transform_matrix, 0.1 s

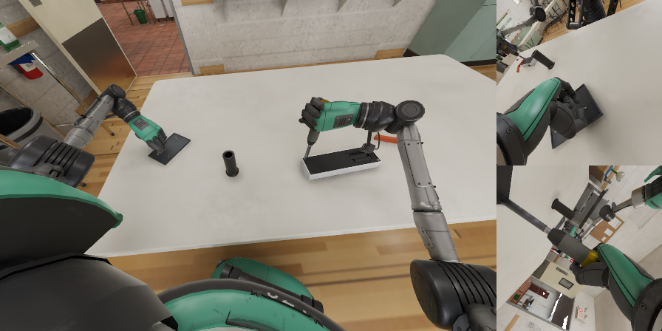R 576 31 195, 64 76 -13, -77 64 -6, 0, tips 36 65 101, 20 35 71, 5 35 70, -9 31 65, -22 30 61. L 413 532 19, 0 -4 -100, 27 96 -4, 4, tips 18 -33 106, 18 -61 108, 6 -43 75, -10 -40 66, -22 -39 60. Base. Head 20 46. Camera 138 28 498, 54 24 -81, 34 -94 -5
right matrix: -0.039 -0.768 0.639 0.576 -0.140 0.637 0.758 0.031 -0.989 -0.060 -0.133 0.195; gripper: 0.000; thumb: 0.036 0.065 0.101; index: 0.020 0.035 0.071; middle: 0.005 0.035 0.070; ring: -0.009 0.031 0.065; little: -0.022 0.030 0.061
left matrix: -0.963 0.269 -0.002 0.413 0.268 0.962 -0.039 0.532 -0.008 -0.038 -0.999 0.019; gripper: 0.004; thumb: 0.018 -0.033 0.106; index: 0.018 -0.061 0.108; middle: 0.006 -0.043 0.075; ring: -0.010 -0.040 0.066; little: -0.022 -0.039 0.060
base: 0.000 0.000 0.000
head: 0.347 0.803

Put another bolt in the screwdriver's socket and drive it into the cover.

right matrix: -0.018 -0.769 0.639 0.575 -0.123 0.636 0.762 0.030 -0.992 -0.065 -0.106 0.188; thumb: 0.034 0.069 0.099; index: 0.022 0.044 0.056; middle: 0.005 0.045 0.057; ring: -0.010 0.042 0.051; little: -0.021 0.038 0.046
left matrix: -0.915 0.403 -0.009 0.416 0.403 0.915 -0.030 0.530 -0.004 -0.031 -1.000 0.013; ring: -0.010 -0.040 0.065; little: -0.021 -0.039 0.059
